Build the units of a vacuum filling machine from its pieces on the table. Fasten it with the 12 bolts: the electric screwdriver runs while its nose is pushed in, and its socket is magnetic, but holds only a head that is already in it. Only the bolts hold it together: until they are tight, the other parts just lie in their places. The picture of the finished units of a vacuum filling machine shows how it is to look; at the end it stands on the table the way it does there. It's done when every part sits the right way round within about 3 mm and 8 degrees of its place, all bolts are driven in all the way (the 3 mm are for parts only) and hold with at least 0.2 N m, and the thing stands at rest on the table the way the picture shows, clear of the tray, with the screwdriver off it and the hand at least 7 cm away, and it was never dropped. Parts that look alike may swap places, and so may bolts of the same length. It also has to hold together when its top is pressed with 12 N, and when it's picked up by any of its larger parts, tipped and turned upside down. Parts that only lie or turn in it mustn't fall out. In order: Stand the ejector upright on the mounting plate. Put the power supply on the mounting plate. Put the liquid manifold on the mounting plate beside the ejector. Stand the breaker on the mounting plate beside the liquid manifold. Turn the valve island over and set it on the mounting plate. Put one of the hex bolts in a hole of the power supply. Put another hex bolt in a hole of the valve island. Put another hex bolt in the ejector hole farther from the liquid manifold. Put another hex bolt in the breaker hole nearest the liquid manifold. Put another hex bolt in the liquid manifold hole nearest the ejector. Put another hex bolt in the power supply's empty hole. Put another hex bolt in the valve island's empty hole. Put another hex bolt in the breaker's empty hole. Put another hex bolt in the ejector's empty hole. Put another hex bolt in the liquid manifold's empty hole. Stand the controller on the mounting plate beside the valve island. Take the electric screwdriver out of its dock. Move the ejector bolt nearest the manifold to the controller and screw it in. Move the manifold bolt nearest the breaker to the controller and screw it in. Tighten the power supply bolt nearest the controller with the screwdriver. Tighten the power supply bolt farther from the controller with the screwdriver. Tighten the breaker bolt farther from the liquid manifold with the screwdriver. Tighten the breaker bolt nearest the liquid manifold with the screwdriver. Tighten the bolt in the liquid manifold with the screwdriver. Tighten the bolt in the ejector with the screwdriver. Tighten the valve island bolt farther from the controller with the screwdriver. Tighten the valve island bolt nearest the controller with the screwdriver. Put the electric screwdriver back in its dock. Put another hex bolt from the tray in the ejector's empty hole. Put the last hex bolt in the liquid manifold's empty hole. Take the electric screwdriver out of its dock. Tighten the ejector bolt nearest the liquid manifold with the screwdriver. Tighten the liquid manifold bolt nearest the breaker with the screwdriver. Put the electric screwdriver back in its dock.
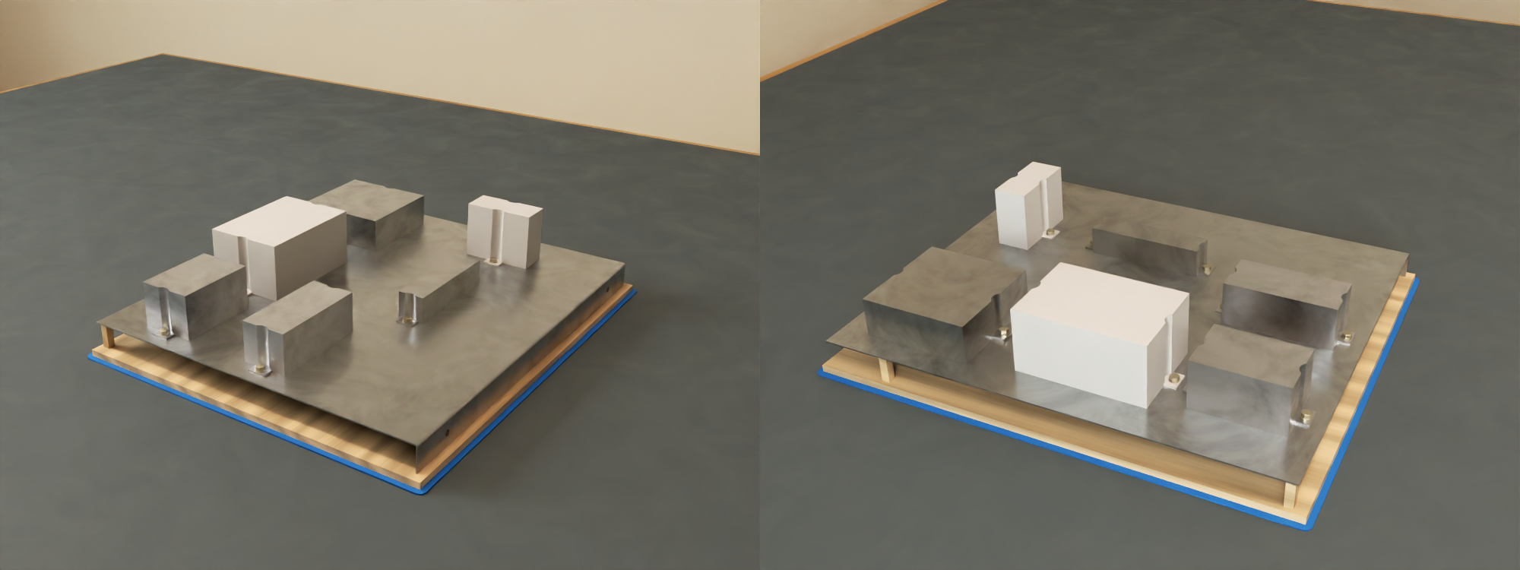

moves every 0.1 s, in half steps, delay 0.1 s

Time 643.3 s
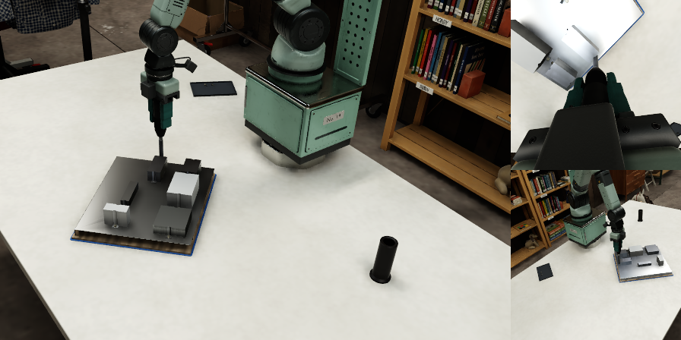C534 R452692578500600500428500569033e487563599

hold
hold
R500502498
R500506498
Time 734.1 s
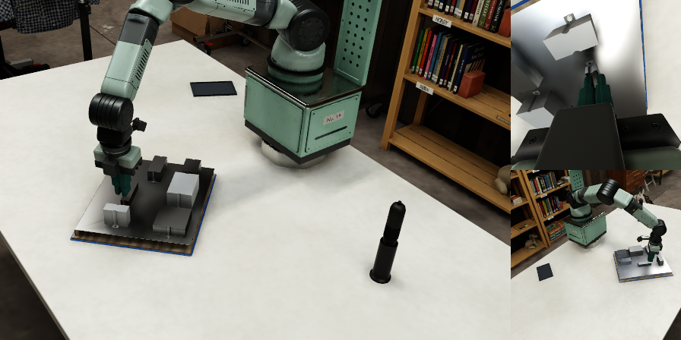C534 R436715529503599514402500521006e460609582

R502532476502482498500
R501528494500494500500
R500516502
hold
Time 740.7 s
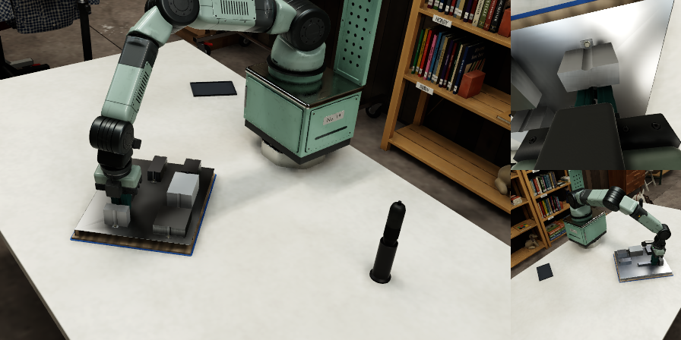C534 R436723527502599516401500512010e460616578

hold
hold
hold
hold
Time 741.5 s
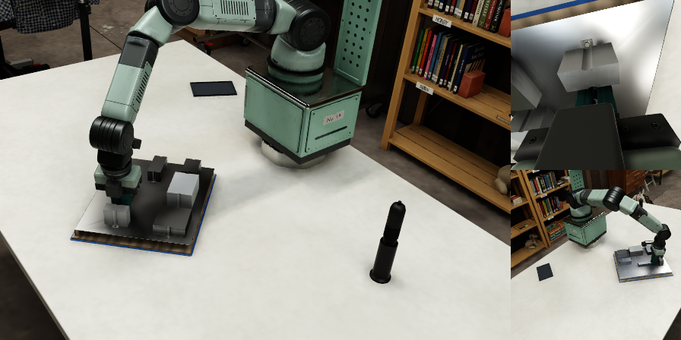C534 R436723527502599516401500512010e460616578

hold
hold
hold
hold
hold
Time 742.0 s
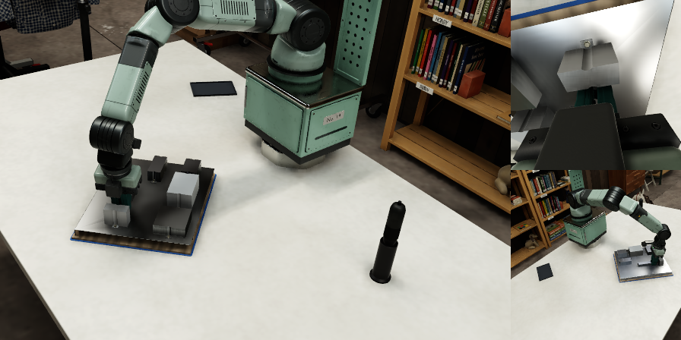C534 R436723527502599516401500512010e460616578

hold
hold
hold
hold
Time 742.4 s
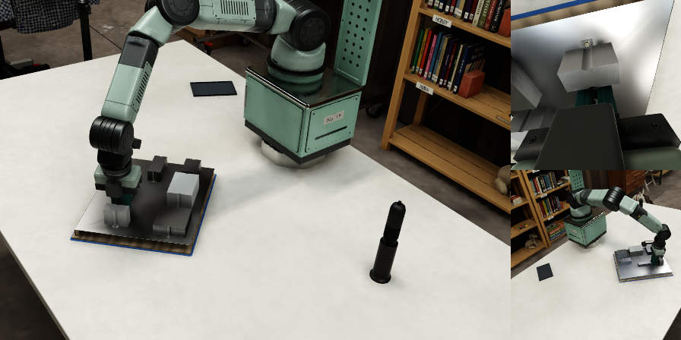C534 R436723527502599516401500512010e460616578

hold
hold
hold
hold
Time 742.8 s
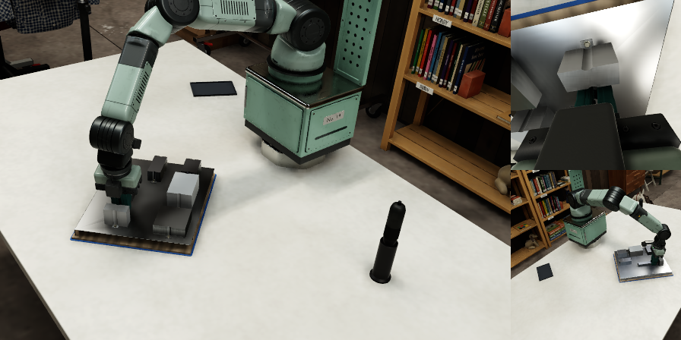C534 R436723527502599516401500512010e460616578

hold
hold
hold
hold
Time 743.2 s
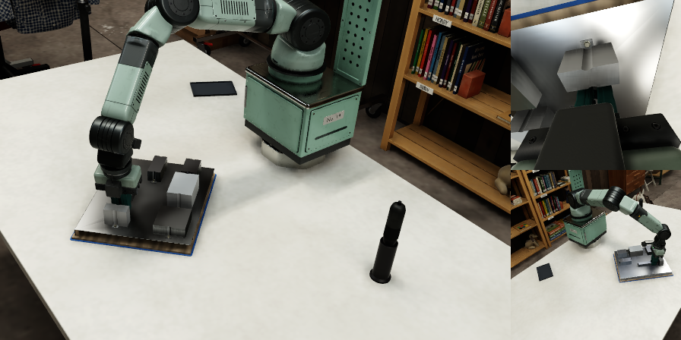C534 R436723527502599516401500512010e460616578

hold
hold
hold
hold
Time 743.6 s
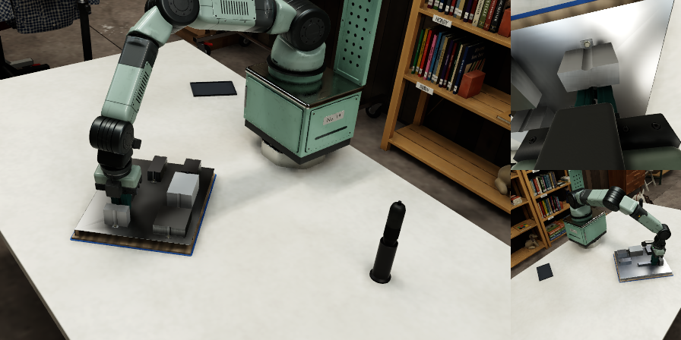C534 R436723527502599516401500512010e460616578

hold
hold
hold
hold
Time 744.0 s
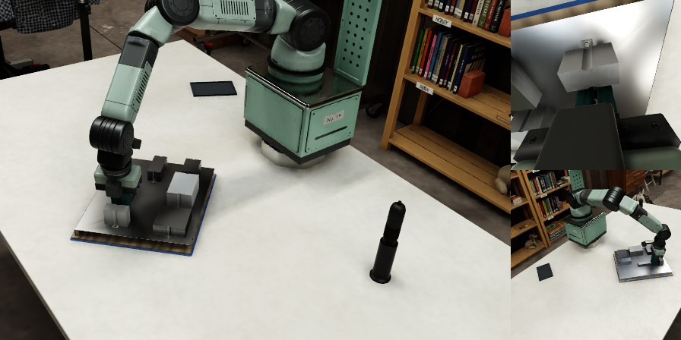C534 R436723527502599516401500512010e460616578

hold
hold
hold
R500500500
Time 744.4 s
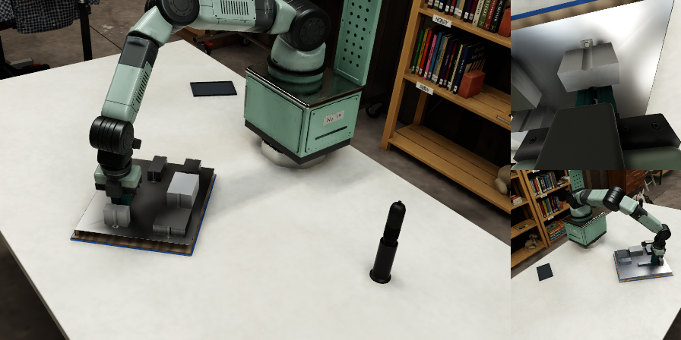C534 R436723527502599516401500512010e460616578

R498490498
R499476494
R500460490
R510450488500500498507
R535448484500504498500
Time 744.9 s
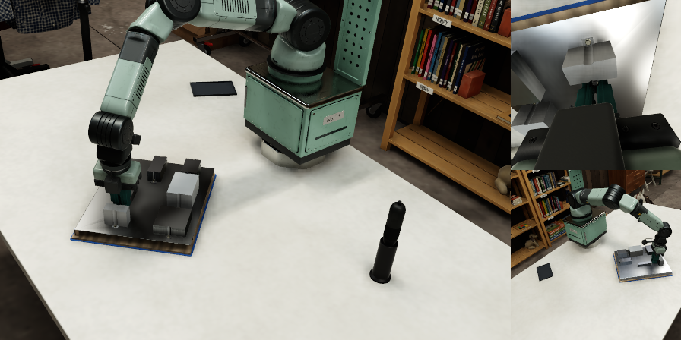C534 R436717525502599516401500513010e462611578

R564452481500508500516
R581456479498510502500
R589458479498510502509
R591462479498510500500e528452493
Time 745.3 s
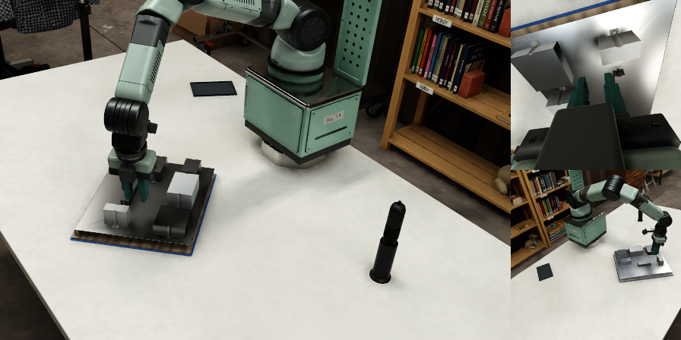C534 R450707521502599514402499518033e468599576

R593464482498510500509
R593464482498510500500
R595464478496510499509
R593468478496510499500
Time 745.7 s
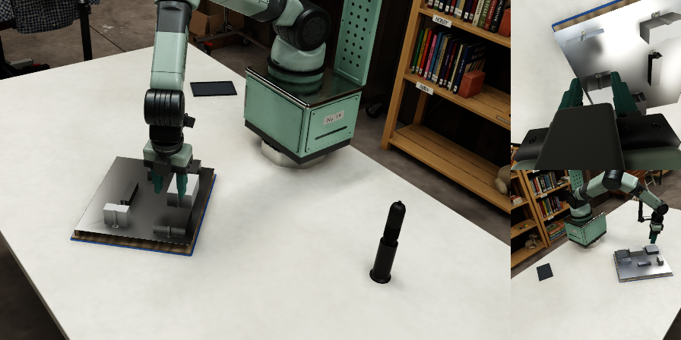C534 R471699516503599512403499526051e476589573

R593470480498510500509
R593470480498510500500
R595470478498512500510e542474483
R593472478498512500500
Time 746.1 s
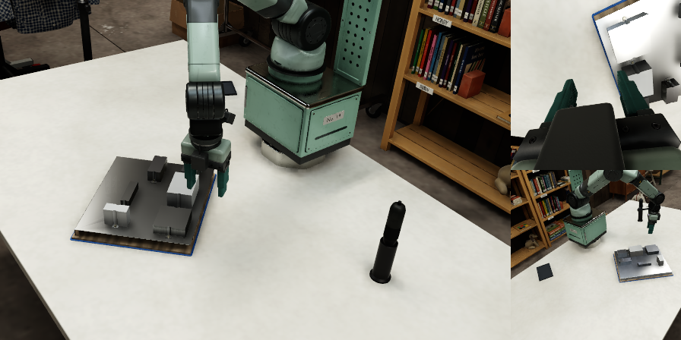C534 R491692511503599510406500533069e485582569

R595472478498510500509
R595472480498510500500
R599472479498510500509
R595476480498510502500
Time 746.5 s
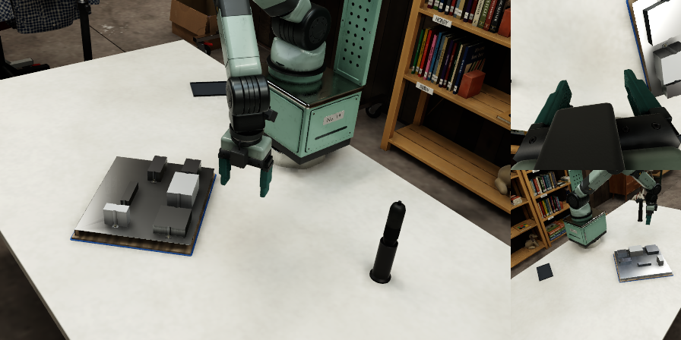C534 R512686506504600508409500541088e496577564

R597476480498510502500
R597476480498510502500e548490480
R595476478498510500503
R593478478498510500500
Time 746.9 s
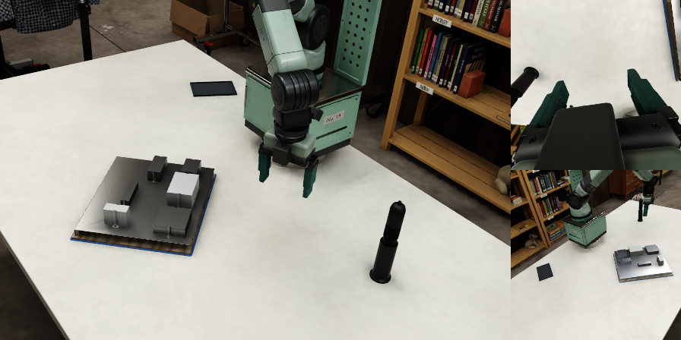C534 R534681502503600505412500548093e508574559

R593480478496512501500
R597480478496512501500
R597482478498510502500
R595484478498510502500
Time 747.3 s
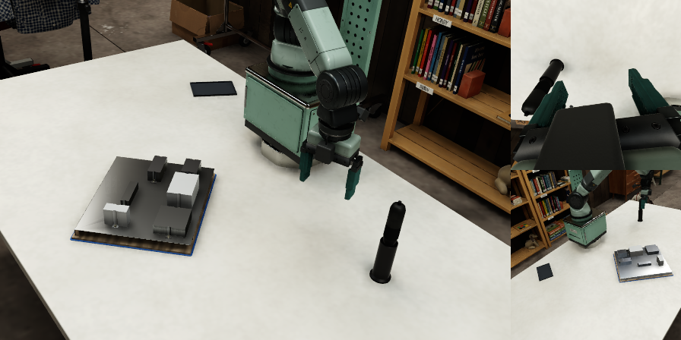C534 R554676497502600503417500555093e521574555

R597484478498510502500
R599484477498510502500
R593490478498510502500e557522475
R580498481498510502500
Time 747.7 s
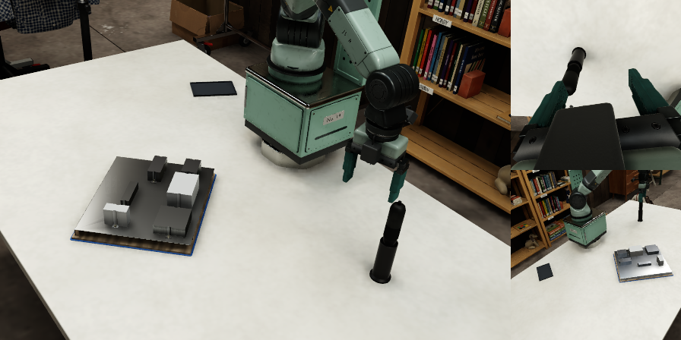C534 R576673491501600501421500562093e535577549

R559510488498506500500
R534522494498502500500
R511526498
R500516498
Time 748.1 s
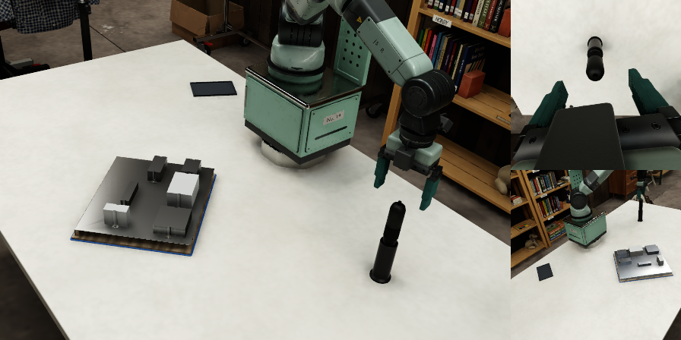C534 R586676489500600500424500565093e540581546

hold
hold
hold
hold
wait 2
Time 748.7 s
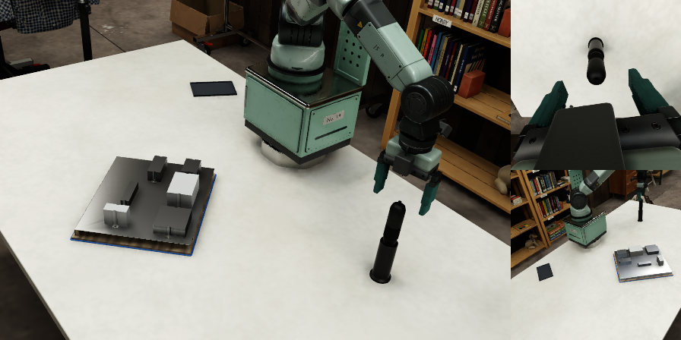C534 R586677489500600500424500565093e540582546

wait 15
R500500500500502500487
R500512500
R500526500500500500461
R500544500
R502556500500500502480
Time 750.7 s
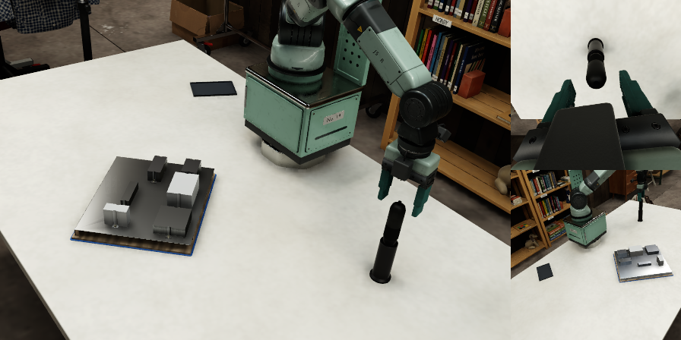C534 R586682489500600500424500565055e541584544

R502562502
R500562502500500500496
R500550502
R500534500e498520489
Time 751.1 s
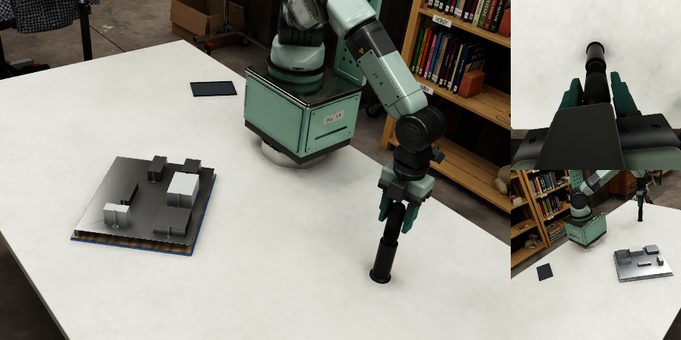C534 R586695489500600500424500565044e543590541

R500518500
hold
hold
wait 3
R500504500
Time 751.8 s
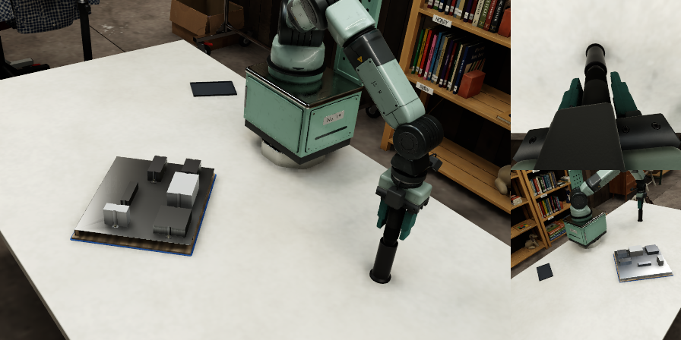C534 R586697489500600500424500565044e543592540

R500506500
R500506500
R500506500
R500506500
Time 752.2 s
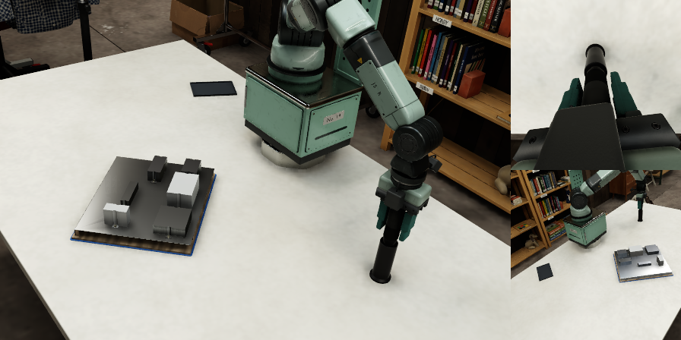C534 R586698489500600500424500565044e543592540

R500500500
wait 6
R500500500500500500460
R502500500500500500460
R502500500500500500460
R500500500500500500462
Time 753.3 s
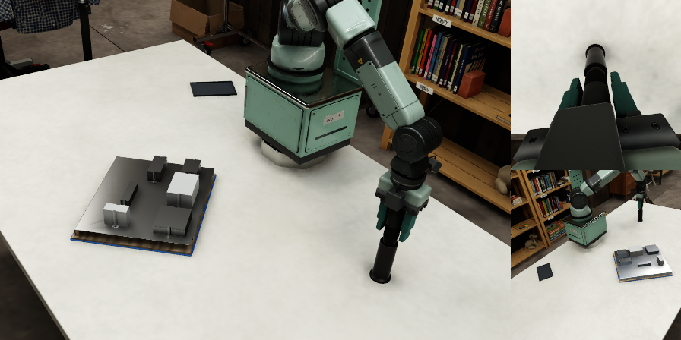C534 R586699489500600500424500565034e543592540

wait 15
R500498500
R500486500
R500466500
R500438498
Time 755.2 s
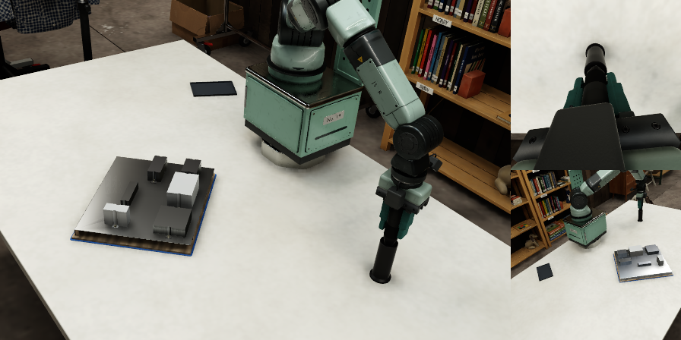C534 R586696489500600500424500565033e543590541

R500418498
R500408500
R500404502
R489408504500502500500
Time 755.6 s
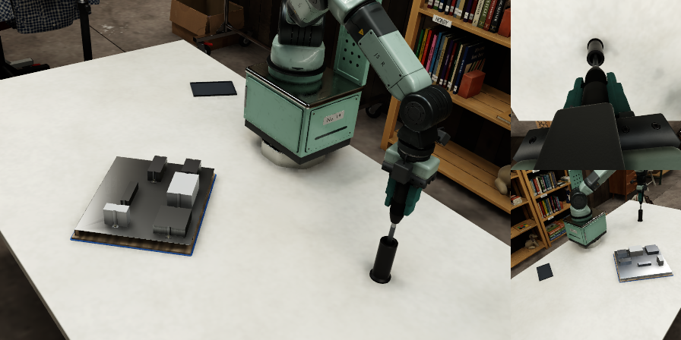C534 R586676489500600500424500565033e541581547

R474426508500506500500e474462530
R442458516500510500500
R416490526500516500500
R401506530500518500500
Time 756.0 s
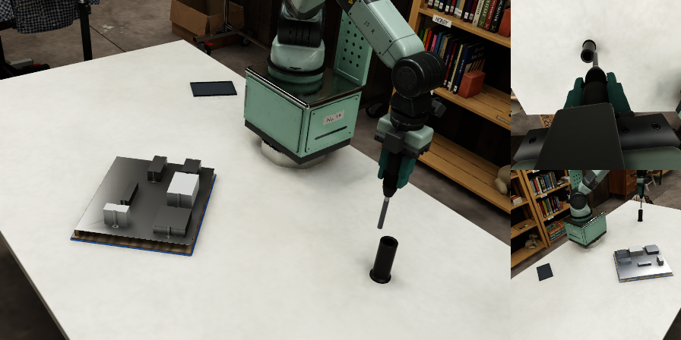C534 R575667493500600500429500571033e533572554

R401508532500518500500
R403508534500518500500
R405506534500520500500
R404506536500520500500
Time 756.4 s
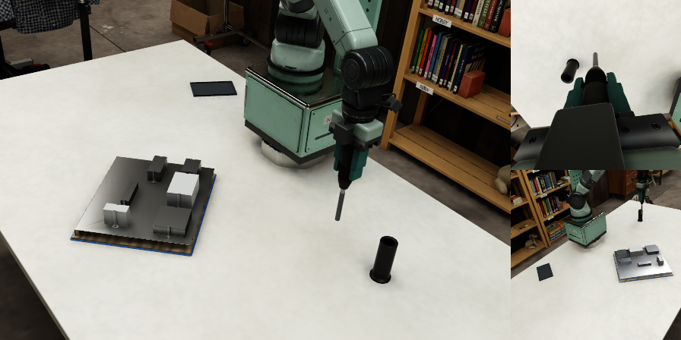C534 R553669500500600499440501580033e524565563

R404506540500520500500e458478541
R407508545500520500500
R406508551502522500500
R408508551502522500500
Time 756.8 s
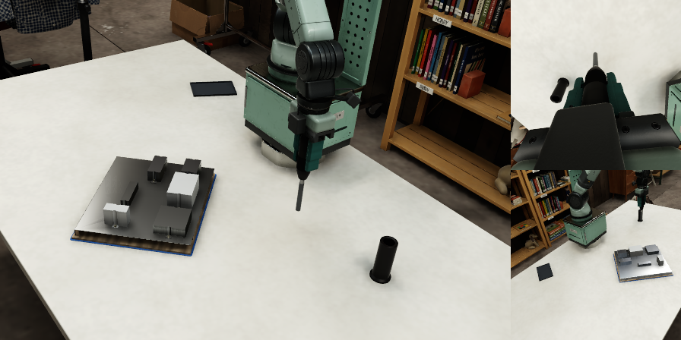C534 R533671511501600499453501588033e516561572

R410508549500524500500
R410508549500524500500
R412508552500524500500
R411508556502526502500e473492538
